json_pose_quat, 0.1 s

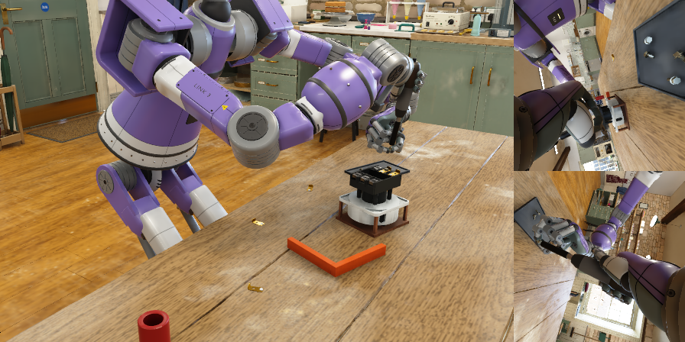R 542 211 1009, 59 69 -42, -74 67 6, 0, tips 65 96 79, 21 36 81, 5 32 72, -11 30 67. L 481 191 858, 64 -65 -41, 70 72 -6, 0, tips 18 -41 105, 19 -53 107, 7 -45 63, -10 -43 56. Base. Camera 883 -948 1254, -53 77 -36, 82 57 0
{"right": {"position": [0.542, 0.211, 1.009], "rotation": [0.482, -0.328, 0.775, 0.244], "gripper": 0.000, "thumb": [0.065, 0.096, 0.079], "index": [0.021, 0.036, 0.081], "middle": [0.005, 0.032, 0.072], "ring": [-0.011, 0.030, 0.067]}, "left": {"position": [0.481, 0.191, 0.858], "rotation": [0.495, 0.300, 0.783, -0.228], "gripper": 0.000, "thumb": [0.018, -0.041, 0.105], "index": [0.019, -0.053, 0.107], "middle": [0.007, -0.045, 0.063], "ring": [-0.010, -0.043, 0.056]}, "base": [0.000, 0.000, 0.000]}

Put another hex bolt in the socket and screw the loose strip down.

{"right": {"rotation": [0.481, -0.328, 0.776, 0.244], "thumb": [0.064, 0.096, 0.081], "index": [0.021, 0.036, 0.079], "middle": [0.005, 0.033, 0.069], "ring": [-0.011, 0.031, 0.063]}, "left": {"position": [0.480, 0.191, 0.858], "rotation": [0.496, 0.302, 0.781, -0.230], "gripper": 0.001, "thumb": [0.021, -0.059, 0.091], "index": [0.023, -0.038, 0.095]}}
